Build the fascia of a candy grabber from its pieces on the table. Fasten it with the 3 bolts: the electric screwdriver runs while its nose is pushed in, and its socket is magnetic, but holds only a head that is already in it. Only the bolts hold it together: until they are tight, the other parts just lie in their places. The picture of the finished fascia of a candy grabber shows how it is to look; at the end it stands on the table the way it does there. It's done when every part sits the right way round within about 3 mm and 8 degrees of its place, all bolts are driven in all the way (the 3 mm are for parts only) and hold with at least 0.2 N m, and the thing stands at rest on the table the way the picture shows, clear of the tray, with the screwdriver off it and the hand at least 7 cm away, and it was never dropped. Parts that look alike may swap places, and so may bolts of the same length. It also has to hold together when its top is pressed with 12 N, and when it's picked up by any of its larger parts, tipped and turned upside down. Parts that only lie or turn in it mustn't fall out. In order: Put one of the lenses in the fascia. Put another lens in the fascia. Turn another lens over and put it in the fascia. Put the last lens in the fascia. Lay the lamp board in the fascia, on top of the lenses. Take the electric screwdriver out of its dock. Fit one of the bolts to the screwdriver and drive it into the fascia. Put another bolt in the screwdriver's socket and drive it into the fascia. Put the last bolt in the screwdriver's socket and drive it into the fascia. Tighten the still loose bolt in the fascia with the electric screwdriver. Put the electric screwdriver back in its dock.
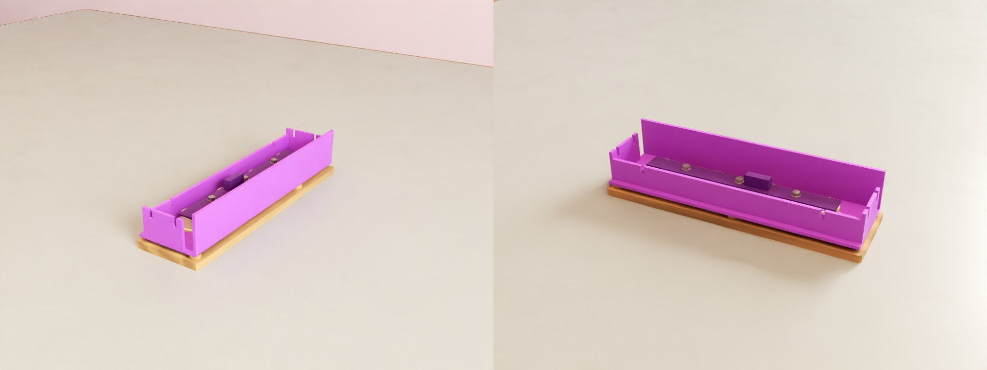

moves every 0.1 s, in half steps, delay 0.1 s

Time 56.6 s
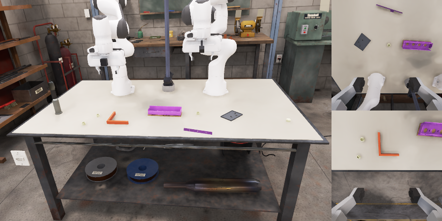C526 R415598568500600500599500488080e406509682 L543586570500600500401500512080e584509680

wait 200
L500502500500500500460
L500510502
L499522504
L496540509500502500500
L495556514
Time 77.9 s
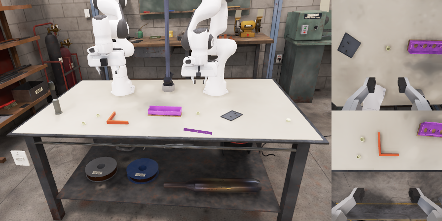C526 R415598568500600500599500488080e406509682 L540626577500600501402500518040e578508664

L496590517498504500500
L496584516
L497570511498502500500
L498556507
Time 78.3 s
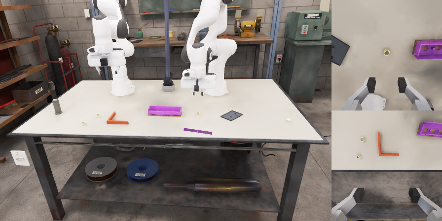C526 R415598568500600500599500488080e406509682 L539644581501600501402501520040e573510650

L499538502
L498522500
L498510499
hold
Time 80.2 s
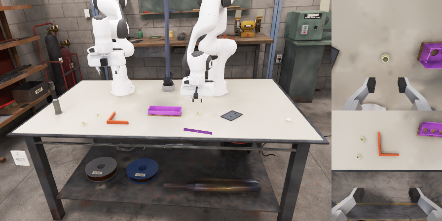C526 R415598568500600500599500488080e406509682 L539653581500600500402500521040e572513644

L500540502
L502554500
L504558501
L504552501
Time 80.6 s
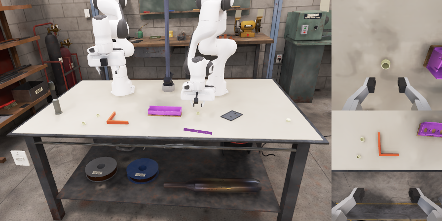C526 R415598568500600500599500488080e406509682 L540663582501600500402501521040e568517633

L502538500
L502524500
L500512500
L500508502
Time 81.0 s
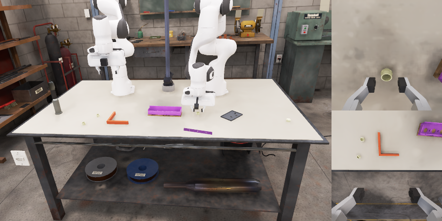C526 R415598568500600500599500488080e406509682 L540669582501600500402501521040e566521627

L500506500
L500506500
L500506500
hold
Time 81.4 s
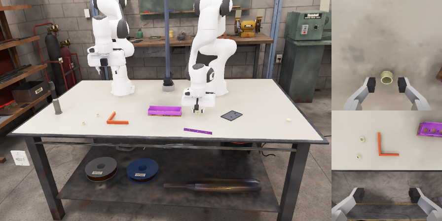C526 R415598568500600500599500488080e406509682 L540670582500600500402500521040e565522626

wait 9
L500500500500500500460
hold
hold
hold
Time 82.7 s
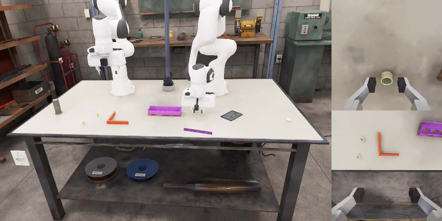C526 R415598568500600500599500488080e406509682 L540670582501600500402500521020e565522626

hold
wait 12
R500500500500500500460
R495506503 L500494500
R489516507 L500482500
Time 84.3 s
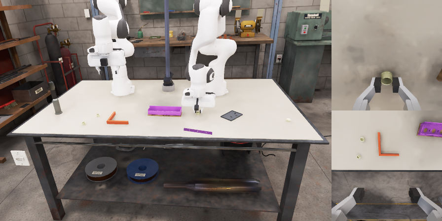C526 R415598568500600500599500488070e406509682 L540670582501600500402501521020e565522627

R481528513500502500500 L494468500
R472540519 L485456498
R462552528500504500500 L469450500
R453564534 L451450502
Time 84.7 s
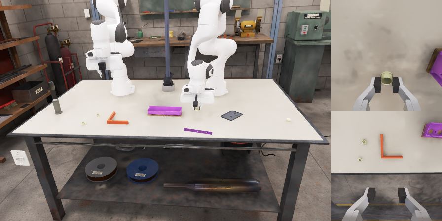C526 R409607572500600501599500486040e405508682 L537661582500600500402500521020e568517634

R450574537500504500500 L433456504
R447578536500504500500 L419464506
R449578533498504500500 L413472507502502501500
R449574533498504500500 L413478505
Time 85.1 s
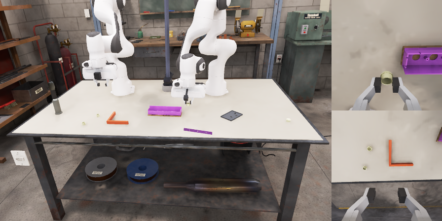C526 R397625581500600500599500483040e404509680 L518653583500600500402500521020e566515640

R449574533500504500500 L423490505
R451576533500504500500 L437504505
R454576530500504502500 L459518502
R459574527500504502500 L475526500
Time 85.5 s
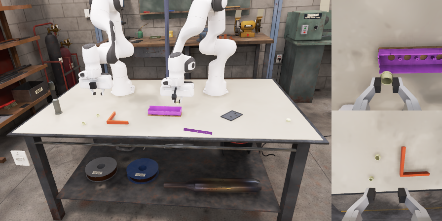C526 R388639587500600501598500481040e401510672 L507654584501600501402500521020e561517638

R468566522 L487526499
R477554514498502500500 L496522501
R489538507 L500512500
R497526503
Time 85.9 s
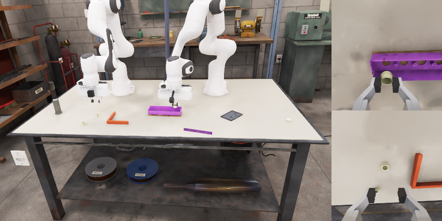C526 R383651590500600501598500480040e399513663 L505658584500600501402500521020e558520634

R500512500 L500500500
hold
hold
hold
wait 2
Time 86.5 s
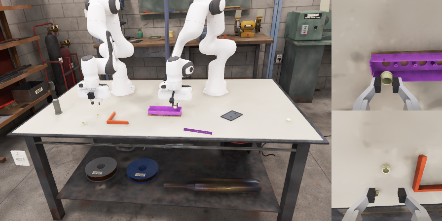C526 R383652590500600500598500480040e398514662 L505658584500600501402500521020e558520634

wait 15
L500502500
L502510500500498500500
L502518500
L502528501500498500500
L500530502498498499500
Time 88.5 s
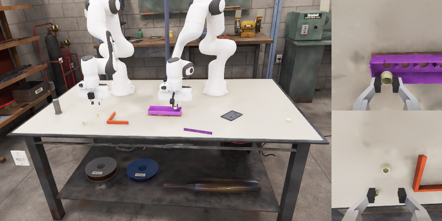C526 R383652590500600500598500480040e398514662 L506661584500600501402500520020e557522632

L500526500
L500516498
L500512498
L500508500
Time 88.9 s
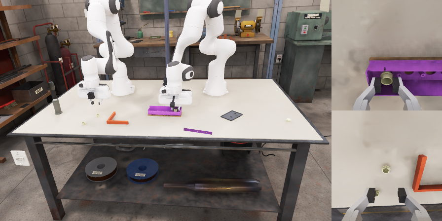C526 R383652590500600500598500480040e398514662 L506666584501600500402501519020e554524629

L500506500
hold
L500504498
L500504498
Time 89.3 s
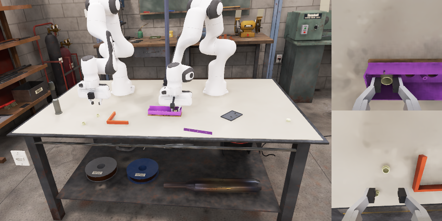C526 R383652590500600500598500480040e398514662 L506667584501600500402501520020e553525628

L500504500
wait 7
L500502502
hold
hold
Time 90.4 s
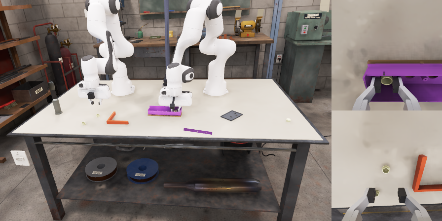C526 R383652590500600500598500480040e398514662 L506667584501600500402501519020e553525628

L500500502502500500514
L500500502500500500506
hold
L498500500500500500500
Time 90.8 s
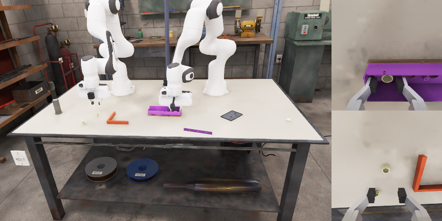C526 R383652590500600500598500480040e398514662 L506667584501600500402501519026e553525628

L500500498
hold
L500498500
L500490500
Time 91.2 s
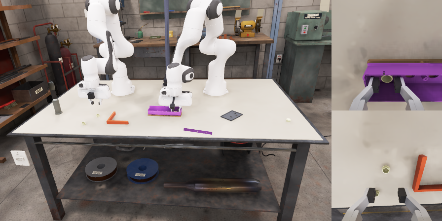C526 R383652590500600500598500480040e398514662 L506667584501600500402501519026e553525628

L500478498
L500466498
L498462499
L500466500
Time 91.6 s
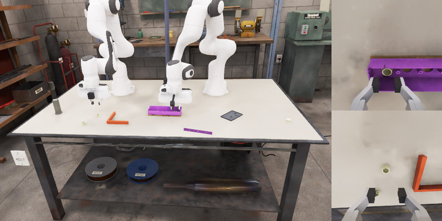C526 R383652590500600500598500480040e398514662 L505661584500600500402500519026e556521632

L502476500
hold
hold
hold
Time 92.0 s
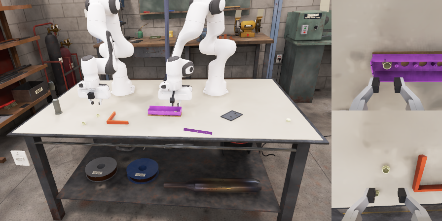C526 R383652590500600500598500480040e398514662 L506658584501600500402501519026e558520634

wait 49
R500502500
R500510498
R500520498
R498536499
R496550501
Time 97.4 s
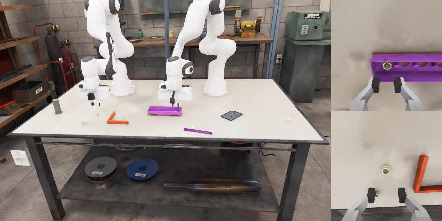C526 R382657590500600500598500480040e398516657 L506658584501600500402501519026e558520634

R496554501
R498550499
R500538498
R500526500
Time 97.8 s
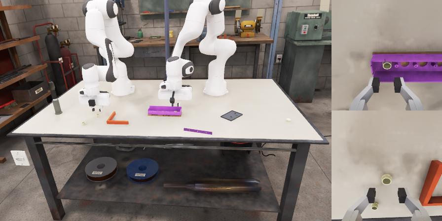C526 R382666590500600501598500480040e396521647 L506658584501600500402501519026e558520634

R500514500
R498510500
R498506500
R500506500
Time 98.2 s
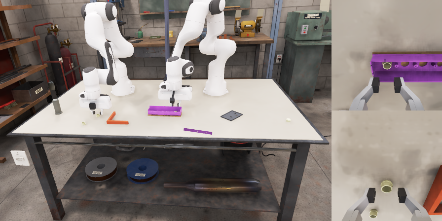C526 R382669590500600500598500480040e395523645 L506658584501600500402501519026e558520634

hold
R500504500
R500502500
hold
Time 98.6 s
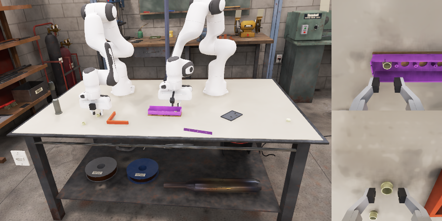C526 R382670590500600500598500480040e395523644 L506658584501600500402501519026e558520634

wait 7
R500500500500500500460
hold
hold
hold
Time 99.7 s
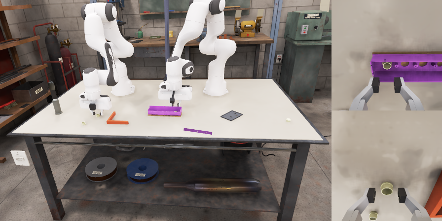C526 R382670590500600500598500480029e395523644 L506658584501600500402501519026e558520634

hold
hold
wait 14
R500494500 L504496499
R500482500 L507490496500500500514
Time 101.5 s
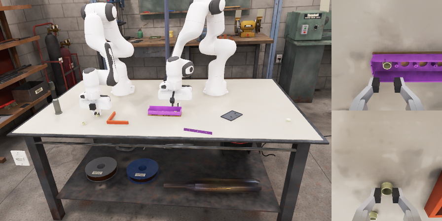C526 R382669590500600500598500480019e395523644 L506658583501600500402501519026e558520634

R506466499 L519482487
R514452497 L535480477
R529444493 L555482466
R545440491 L570486460
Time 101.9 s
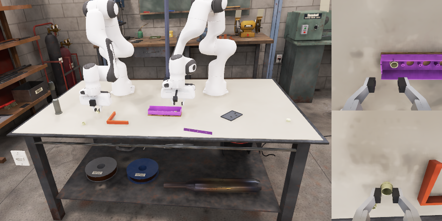C526 R385661589500600500598500479019e398518653 L513654579500600500402500520040e562517636

R565444488 L583490454
R579452484 L591494451
R591464485 L593498450
R596470488 L592498454
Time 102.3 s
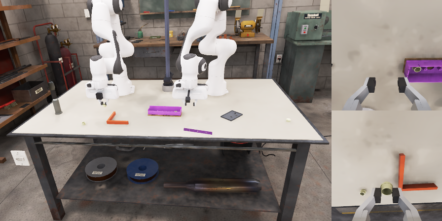C526 R403650586499600500598501479019e403513662 L534653567500600500402500520040e569516635

R599474492 L593496460
R598476496 L597494466
R600480504501498498500 L599492469
R599486510 L598492471
